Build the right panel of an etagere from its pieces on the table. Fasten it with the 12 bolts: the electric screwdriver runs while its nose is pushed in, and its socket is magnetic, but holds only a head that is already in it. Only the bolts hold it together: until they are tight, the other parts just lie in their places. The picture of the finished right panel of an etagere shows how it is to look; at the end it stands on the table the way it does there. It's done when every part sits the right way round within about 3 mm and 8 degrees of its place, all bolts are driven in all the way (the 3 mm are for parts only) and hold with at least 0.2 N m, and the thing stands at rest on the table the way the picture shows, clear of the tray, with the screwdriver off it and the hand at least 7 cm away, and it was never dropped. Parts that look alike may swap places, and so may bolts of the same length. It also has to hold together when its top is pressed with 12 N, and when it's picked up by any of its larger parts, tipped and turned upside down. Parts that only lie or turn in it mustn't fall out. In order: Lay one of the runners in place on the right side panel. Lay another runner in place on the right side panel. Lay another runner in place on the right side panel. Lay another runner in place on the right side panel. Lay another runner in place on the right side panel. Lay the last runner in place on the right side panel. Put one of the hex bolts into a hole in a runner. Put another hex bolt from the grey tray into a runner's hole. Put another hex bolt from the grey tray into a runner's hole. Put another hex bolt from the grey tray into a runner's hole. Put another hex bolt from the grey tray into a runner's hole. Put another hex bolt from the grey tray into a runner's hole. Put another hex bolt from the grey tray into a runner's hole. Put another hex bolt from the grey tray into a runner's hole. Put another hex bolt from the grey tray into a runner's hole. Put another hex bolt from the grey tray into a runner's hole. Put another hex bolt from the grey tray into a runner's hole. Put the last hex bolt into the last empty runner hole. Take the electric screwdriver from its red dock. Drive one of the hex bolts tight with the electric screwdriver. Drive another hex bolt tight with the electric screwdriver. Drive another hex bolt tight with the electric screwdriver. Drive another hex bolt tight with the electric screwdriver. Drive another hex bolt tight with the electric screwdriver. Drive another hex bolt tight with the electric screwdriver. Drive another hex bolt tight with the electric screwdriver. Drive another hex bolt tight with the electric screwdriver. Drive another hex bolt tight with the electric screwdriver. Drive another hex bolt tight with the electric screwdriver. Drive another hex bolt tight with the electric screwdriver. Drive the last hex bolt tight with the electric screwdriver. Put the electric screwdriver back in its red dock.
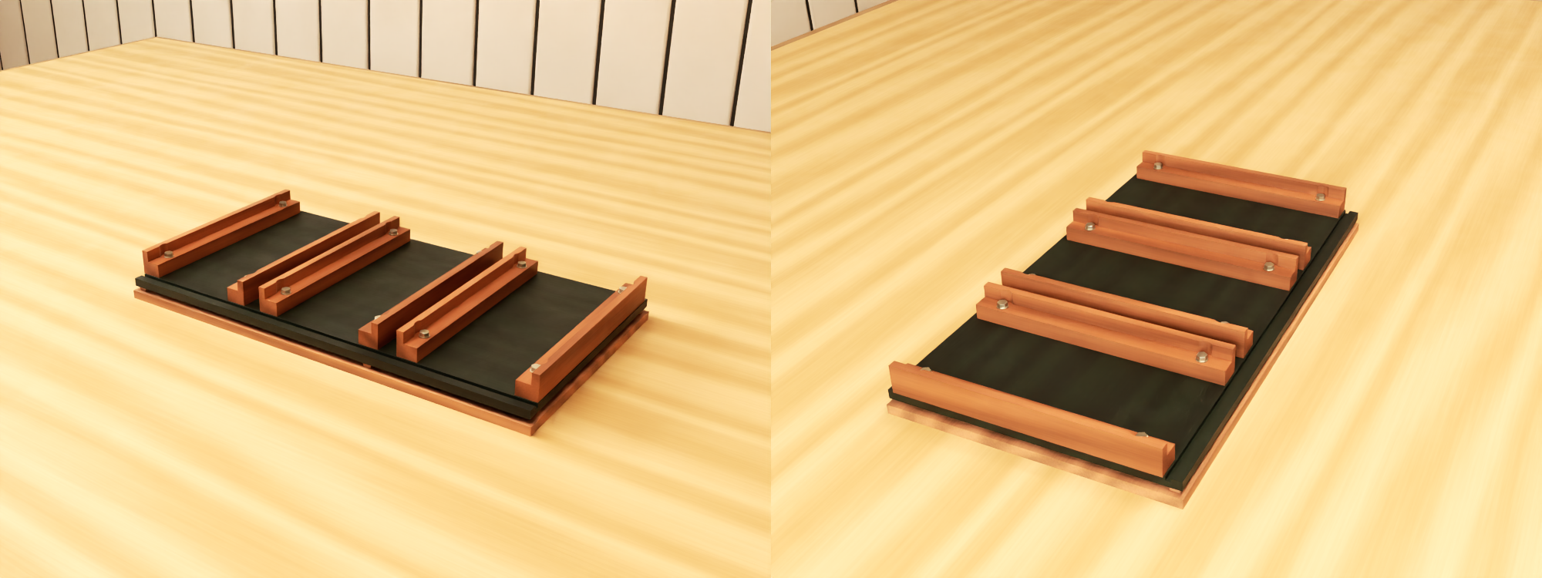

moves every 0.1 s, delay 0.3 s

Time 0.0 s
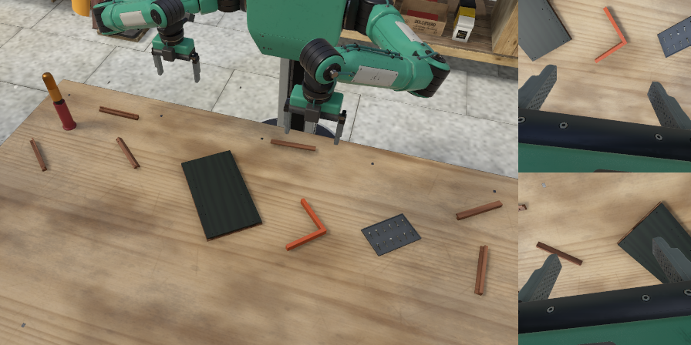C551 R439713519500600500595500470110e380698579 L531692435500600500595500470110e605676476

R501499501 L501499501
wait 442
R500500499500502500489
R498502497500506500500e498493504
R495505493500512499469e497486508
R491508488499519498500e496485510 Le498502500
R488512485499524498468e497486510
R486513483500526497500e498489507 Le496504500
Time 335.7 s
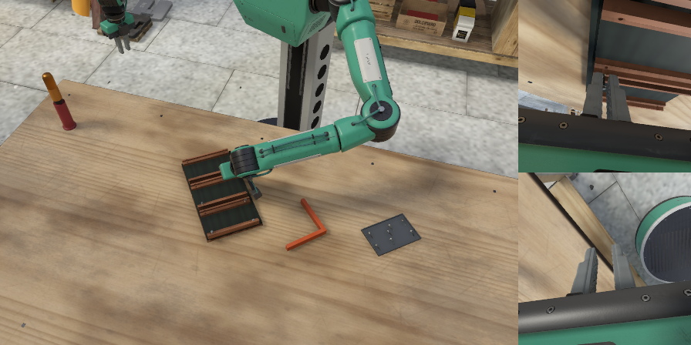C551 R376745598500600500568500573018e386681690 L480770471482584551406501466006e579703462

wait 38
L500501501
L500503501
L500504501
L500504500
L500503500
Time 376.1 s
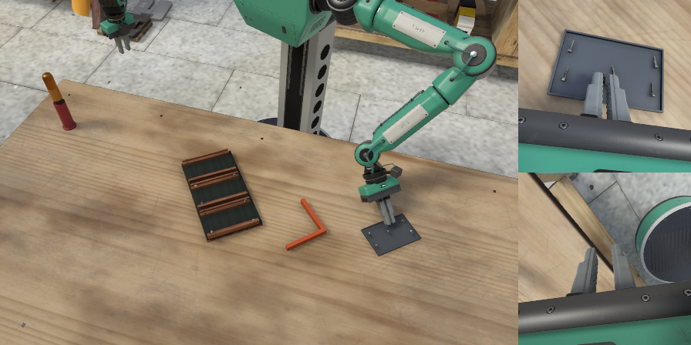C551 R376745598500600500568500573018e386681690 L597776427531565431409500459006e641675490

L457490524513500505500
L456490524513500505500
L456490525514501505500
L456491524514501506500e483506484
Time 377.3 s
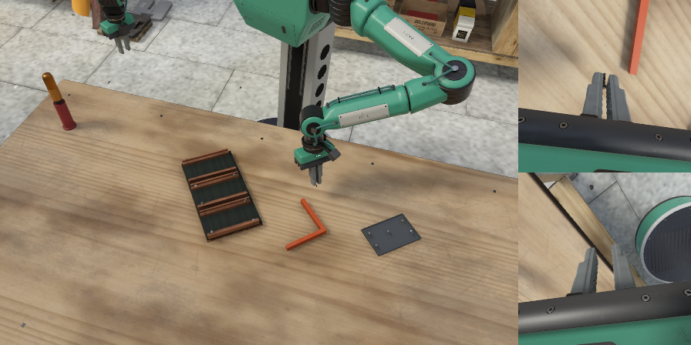C551 R376745598500600500568500573018e386681690 L541764458511597480408503462006e624681475

L455497526514501506500
L455497526514500506500e466509486
L454498527514500506500
L454499526514501506500
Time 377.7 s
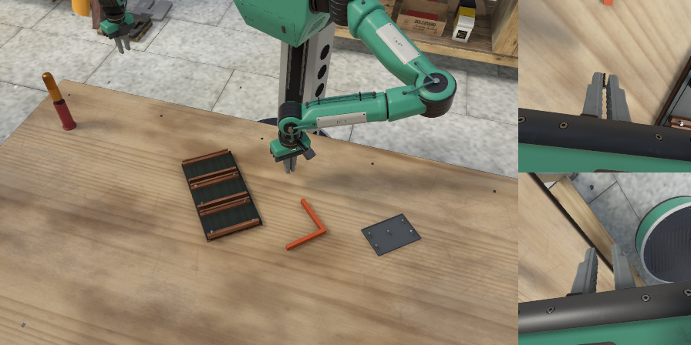C551 R376745598500600500568500573018e386681690 L523763468504600498407503463006e612686468

L455501526514501507500
L456502525514500507500e466514493
L455503525514500507500
L456503524513501507500
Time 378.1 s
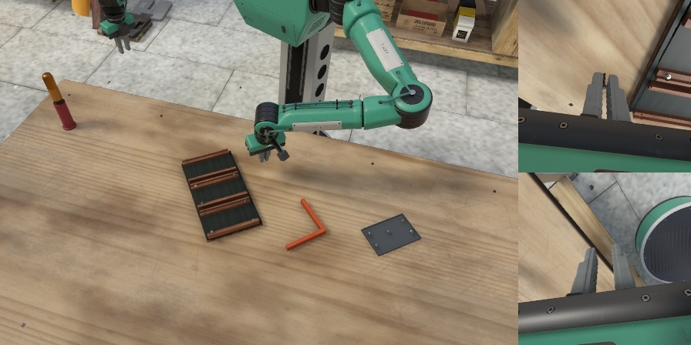C551 R376745598500600500568500573018e386681690 L501763481495597522406503465006e597691463

L458503525513501506500
L464505521511500505500
L474508515508500504500
L485511509505500503500
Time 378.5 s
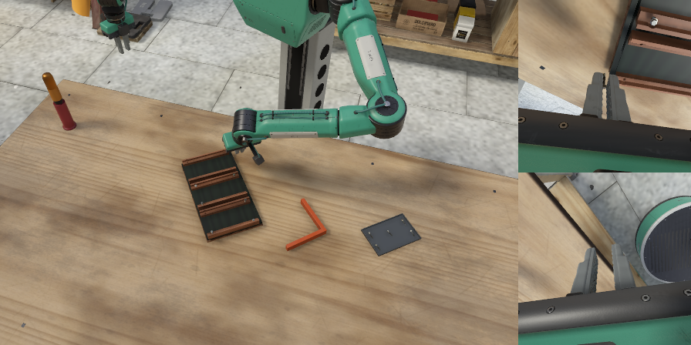C551 R376745598500600500568500573018e386681690 L481764491486590542406501466006e582698461

L495511503
L500507500
L501503500
hold
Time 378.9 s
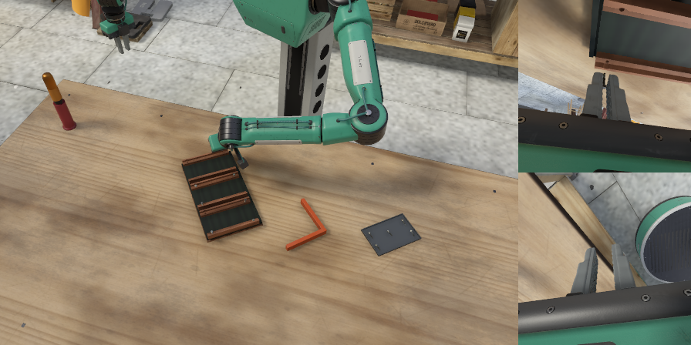C551 R376745598500600500568500573018e386681690 L471768497483584551406501466006e572705462

hold
hold
hold
hold
hold
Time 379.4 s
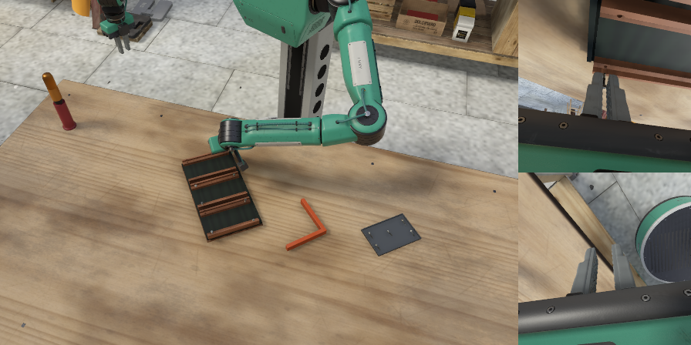C551 R376745598500600500568500573018e386681690 L471770497482584551406500466006e572707462

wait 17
L501502501e498498499
L500504501
L500504500
L501503500
L502502500
L502502500
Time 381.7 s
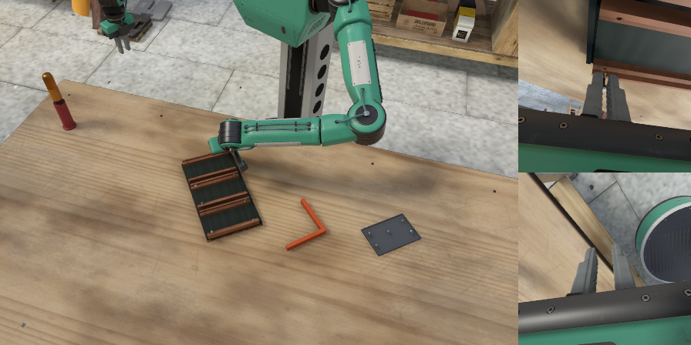C551 R376745598500600500568500573018e386681690 L470771497482584551406500466006e572706462

L501502500
L501502500
L501502500
L501502500
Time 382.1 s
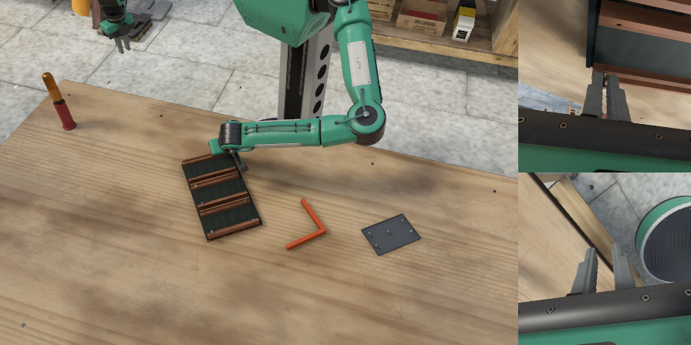C551 R376745598500600500568500573018e386681690 L471772497482584551406500466006e572707462

L501503501
L501503501
L501502500
hold
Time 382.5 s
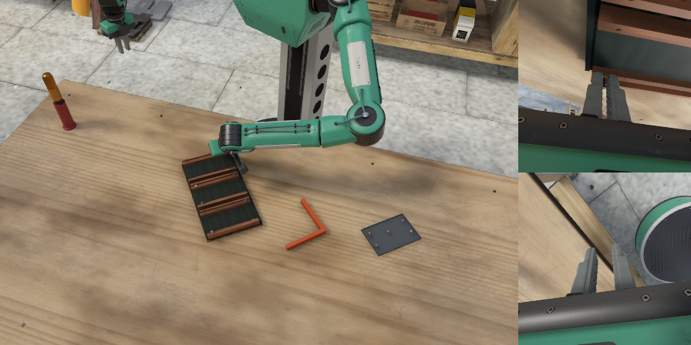C551 R376745598500600500568500573018e386681690 L471774497482584551406500466006e571707462

hold
hold
hold
hold
hold
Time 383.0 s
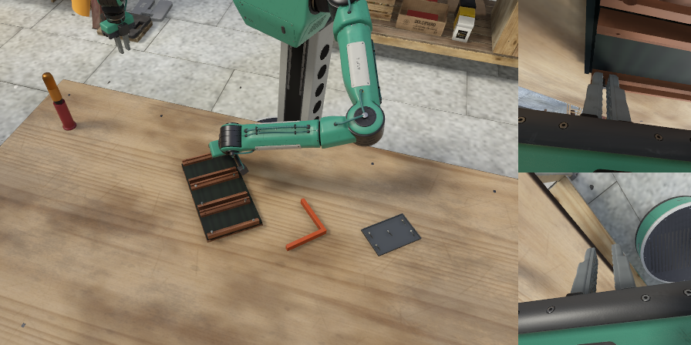C551 R376745598500600500568500573018e386681690 L471775497482584551406500466006e571708463

hold
hold
hold
hold
hold
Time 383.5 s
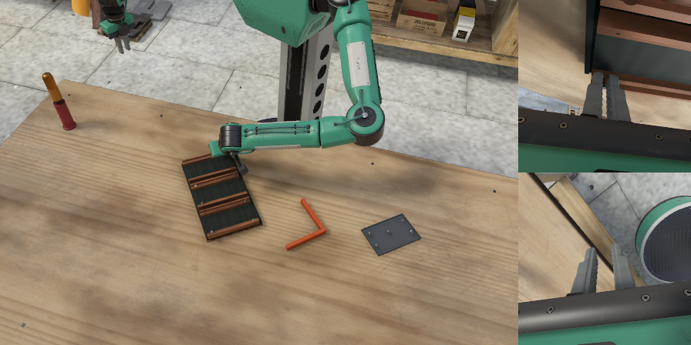C551 R376745598500600500568500573018e386681690 L471775497482584551406500466006e571708463

hold
hold
hold
hold
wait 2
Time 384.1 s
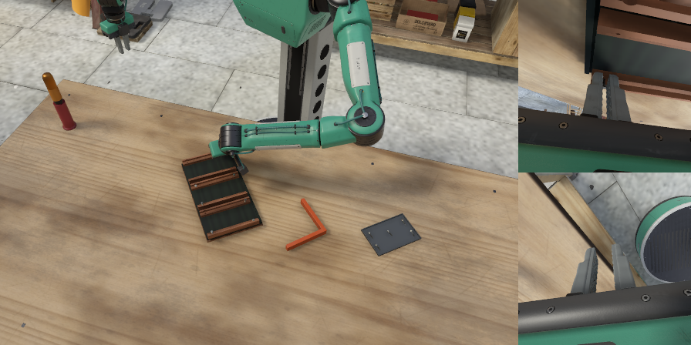C551 R376745598500600500568500573018e386681690 L471775497482584551406500466006e571708463

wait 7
L501499500500500500507
hold
hold
L501497500
L501494500
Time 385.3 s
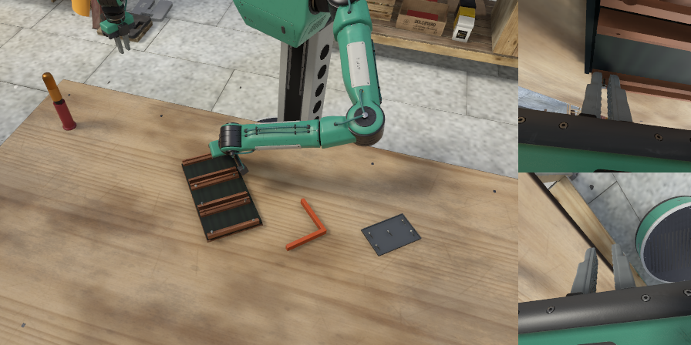C551 R376745598500600500568500573018e386681690 L471775497482584551406501466013e571708463

L504488498499500500500
L508482496498499499505
L518480491495499496500
L530484485492499494500
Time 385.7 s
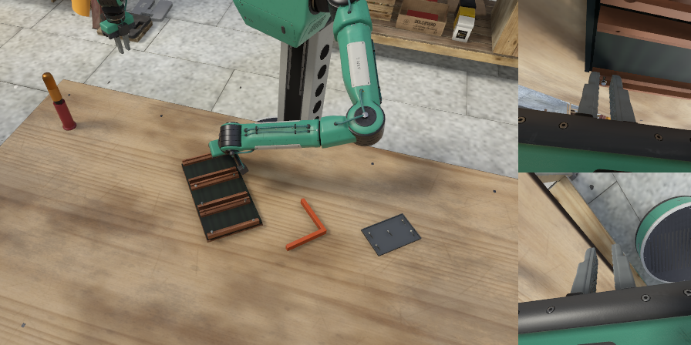C551 R376745598500600500568500573018e386681690 L471773497482584551406501466013e571707463

L539488478489499493500e524477497
L544492475488498491500
L545493474487498491500
L547494474487498491500
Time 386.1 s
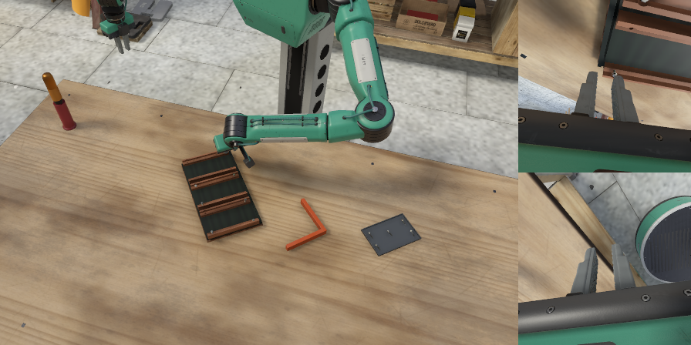C551 R376745598500600500568500573018e386681690 L476767494485588546406502465018e577701461

L547495474487498491505
L545496474487498491500
L545498473486498491500e525486505
L546500473486498491497
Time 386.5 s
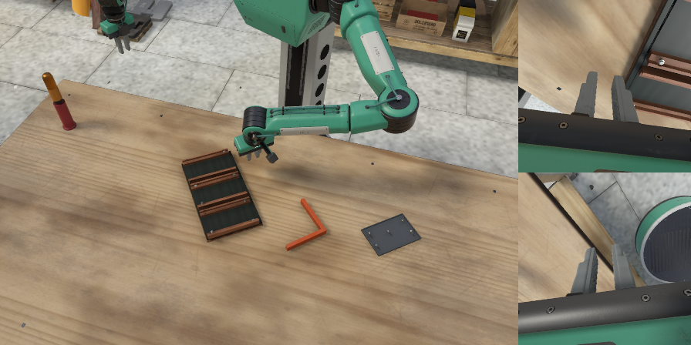C551 R376745598500600500568500573018e386681690 L497763481497596526408507461018e591693461

L547501473486498491500
L546501474487498492500
L546501474486498492500
L545500474486498492500
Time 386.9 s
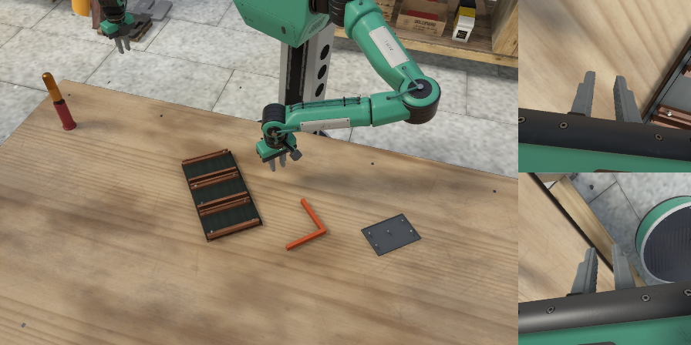C551 R376745598500600500568500573018e386682690 L517763469509599506411510456020e603687464

L545499474486498492500e521491511
Re499498498 L546499474486498492500
L545500475485498492500
L546502475485498492500
